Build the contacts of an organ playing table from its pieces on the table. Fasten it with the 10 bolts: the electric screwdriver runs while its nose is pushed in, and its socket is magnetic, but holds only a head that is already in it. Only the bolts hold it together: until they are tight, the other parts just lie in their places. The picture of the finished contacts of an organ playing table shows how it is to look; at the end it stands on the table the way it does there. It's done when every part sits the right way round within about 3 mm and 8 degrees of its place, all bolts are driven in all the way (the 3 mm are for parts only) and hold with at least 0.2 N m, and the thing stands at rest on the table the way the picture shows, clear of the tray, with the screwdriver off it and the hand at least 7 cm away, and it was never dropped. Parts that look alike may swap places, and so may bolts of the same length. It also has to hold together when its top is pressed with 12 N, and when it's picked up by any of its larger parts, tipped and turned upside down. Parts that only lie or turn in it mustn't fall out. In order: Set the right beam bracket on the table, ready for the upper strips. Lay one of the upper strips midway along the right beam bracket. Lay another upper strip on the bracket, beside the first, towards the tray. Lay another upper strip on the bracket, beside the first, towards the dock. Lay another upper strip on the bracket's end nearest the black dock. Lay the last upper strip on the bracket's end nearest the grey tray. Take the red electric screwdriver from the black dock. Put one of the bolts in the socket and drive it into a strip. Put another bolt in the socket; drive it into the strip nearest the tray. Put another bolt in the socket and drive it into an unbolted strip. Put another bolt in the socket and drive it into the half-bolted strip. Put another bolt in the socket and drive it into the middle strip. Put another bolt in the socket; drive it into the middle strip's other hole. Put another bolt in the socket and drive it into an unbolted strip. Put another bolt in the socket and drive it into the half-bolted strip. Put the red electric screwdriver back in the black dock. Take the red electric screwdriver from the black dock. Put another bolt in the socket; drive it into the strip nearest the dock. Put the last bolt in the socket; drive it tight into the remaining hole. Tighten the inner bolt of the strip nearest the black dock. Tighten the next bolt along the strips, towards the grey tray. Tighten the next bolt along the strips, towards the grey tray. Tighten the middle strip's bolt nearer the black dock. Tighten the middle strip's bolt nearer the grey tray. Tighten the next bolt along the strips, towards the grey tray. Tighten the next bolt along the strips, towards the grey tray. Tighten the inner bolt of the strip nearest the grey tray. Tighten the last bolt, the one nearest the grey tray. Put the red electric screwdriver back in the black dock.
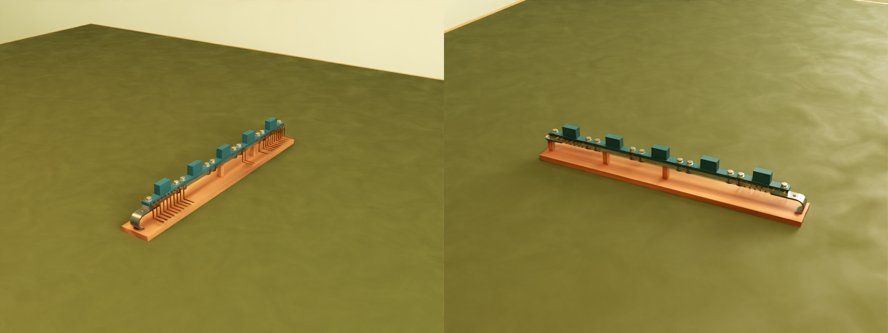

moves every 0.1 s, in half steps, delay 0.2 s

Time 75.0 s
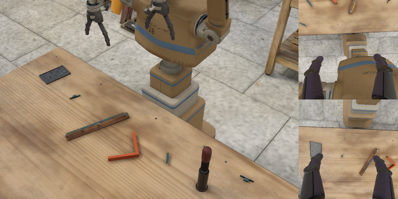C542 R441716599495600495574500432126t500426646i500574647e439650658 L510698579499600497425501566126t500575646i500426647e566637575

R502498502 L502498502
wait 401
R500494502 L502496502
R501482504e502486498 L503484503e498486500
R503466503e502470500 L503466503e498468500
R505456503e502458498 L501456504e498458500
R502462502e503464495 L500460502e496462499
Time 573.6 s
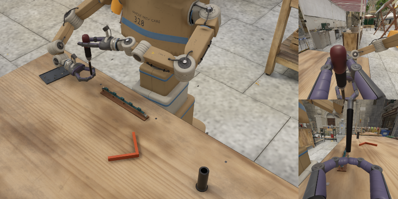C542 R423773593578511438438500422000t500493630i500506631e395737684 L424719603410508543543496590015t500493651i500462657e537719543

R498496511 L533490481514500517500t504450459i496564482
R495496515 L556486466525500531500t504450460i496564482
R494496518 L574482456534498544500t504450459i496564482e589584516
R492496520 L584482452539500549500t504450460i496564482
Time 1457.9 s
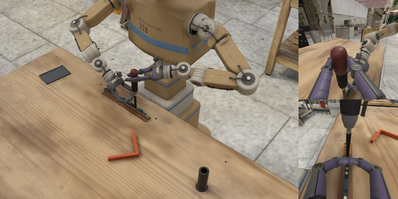C542 R472779556561556444433500426000t500494630i500505630e409732649 L477737558401510511510496599013t500493651i500463657e601729530

Lt506450459i494561484
Lt506449457i494561484
Lt506449458i494561484
Lt506449457i494562484
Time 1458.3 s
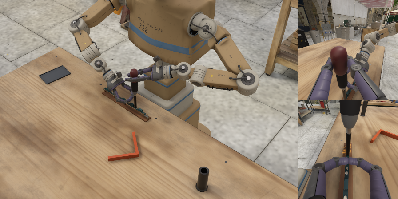C542 R472779556561556444433500426000t500494630i500505630e409732649 L477737558401510511510496599012t500493650i500464657e601729530

Lt506451460i494562483
Lt506451460i494563483
Lt506452461i494563483
Lt506450458i494562483
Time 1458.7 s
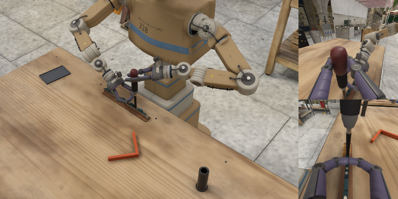C542 R472779556561556444433500426000t500494630i500505630e409732649 L477737558401510511510496599013t500492650i500462657e601729530

Lt506451459i494562483
Lt506452461i494562483
Lt506450458i494562483
Lt506452461i494562483
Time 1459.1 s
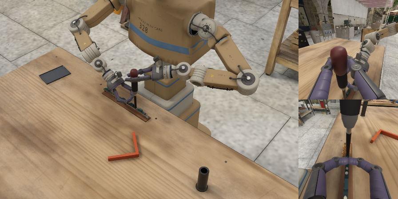C542 R472779556561556444433500426000t500494630i500505630e409732649 L477737558401510511510496599012t500492650i500463657e601729530

Lt506449456i494562483
Lt506449457i494562483
Lt506452461i494562483
Lt506450459i494562483
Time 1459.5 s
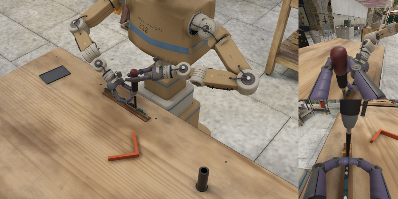C542 R472779556561556444433500426000t500494630i500505630e409732649 L477737558401510511510496599013t500492650i500463657e601729530

Lt506451460i494562483
Lt506449457i494562483
Lt506450459i494562483
Lt506449457i494562483
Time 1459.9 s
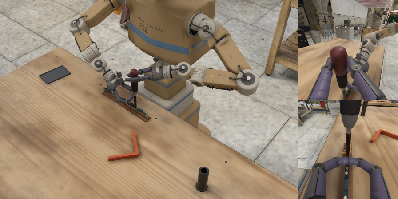C542 R472779556561556444433500426000t500494630i500505630e409732649 L477737558401510511510496599013t500493650i500463657e601729530

Lt506449458i494562483
Lt506451460i494562483
Lt506452461i494562483
Lt506451460i494562483
Lt506452462i494562483
Lt506450458i494562483
Lt506451460i494562483
Lt506452461i494562483
Lt506452461i494562483
Lt506449457i494562483
Lt506452461i494562483
Lt506449457i494562483
Lt506451460i494562483
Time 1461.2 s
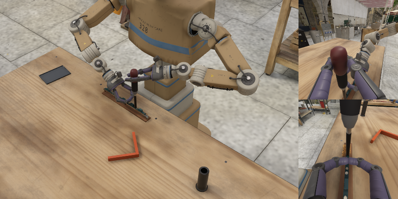C542 R472779556561556444433500426000t500494630i500505630e409732649 L477737558401510511510496599013t500492650i500463657e601729530

Lt506452461i494562483
Lt506450458i494562483
Lt506450458i494562483
Lt506452461i494562483
Lt506450458i494562483
Lt506451460i494562483
Lt506452462i494562483
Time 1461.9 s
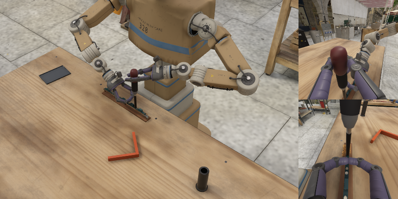C542 R472779556561556444433500426000t500494630i500505630e409732649 L477737558401510511510496599012t500492650i500463657e601729530

Lt506450458i494562483
Lt506451461i494562483
Lt506451460i494562483
Lt506452461i494562483
